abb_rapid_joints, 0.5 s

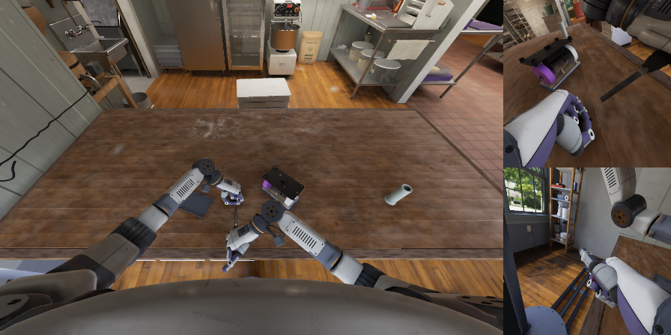R joints 10 17 -49 101 77 -80 -47, 224 56 48, -51 17 -84, -15 95 28, 0, tips 68 94 80, 21 40 74, 5 33 60, -12 30 57, -27 39 69. L joints 30 20 -40 69 76 -82 -56, 459 81 -5, -36 -3 -93, -8 100 0, 0, tips 18 -41 105, 19 -53 107, 7 -45 63, -10 -43 56, -22 -42 51. Torso joints 753. Base. Head 0 52. Camera 124 0 698, 61 0 -79, 0 -100 0
T_ROB_R: MoveAbsJ [9.8,17.3,-48.6,100.6,77.1,-79.6,-47.0], vmax, fine, tool0;
T_ROB_R: g_MoveTo 0.0;
T_ROB_R: Set_thumb [67.7,94.2,79.6];
T_ROB_R: Set_index [21.3,39.5,73.8];
T_ROB_R: Set_middle [5.2,32.6,59.9];
T_ROB_R: Set_ring [-11.5,30.1,56.8];
T_ROB_R: Set_little [-27.4,39.5,69.0];
T_ROB_L: MoveAbsJ [30.5,19.5,-40.3,69.3,75.8,-81.5,-56.4], vmax, fine, tool0;
T_ROB_L: g_MoveTo 0.0;
T_ROB_L: Set_thumb [18.1,-40.6,105.4];
T_ROB_L: Set_index [19.2,-53.1,107.0];
T_ROB_L: Set_middle [6.7,-44.9,62.9];
T_ROB_L: Set_ring [-9.9,-43.3,55.9];
T_ROB_L: Set_little [-22.3,-41.7,50.6];
Set_torso [753.4];
Set_base [0.0,0.0,0.0];
Set_head [-0.1,52.1];

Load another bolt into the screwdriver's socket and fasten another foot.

T_ROB_R: MoveAbsJ [12.2,15.1,-49.4,92.5,77.5,-79.2,-54.4], vmax, fine, tool0;
T_ROB_R: Set_thumb [64.5,95.9,79.9];
T_ROB_R: Set_index [21.4,39.6,70.9];
T_ROB_R: Set_middle [5.3,34.8,56.9];
T_ROB_R: Set_ring [-11.6,31.4,54.0];
T_ROB_R: Set_little [-27.5,40.0,67.5];
T_ROB_L: MoveAbsJ [30.4,19.5,-40.3,69.0,75.7,-81.4,-56.5], vmax, fine, tool0;
T_ROB_L: Set_thumb [19.3,-54.6,96.5];
T_ROB_L: Set_index [22.3,-39.1,96.2];
T_ROB_L: Set_ring [-10.0,-43.4,55.8];
T_ROB_L: Set_little [-22.1,-41.7,50.5];
Set_base [0.0,-0.2,0.0];
Set_head [-0.1,52.0];
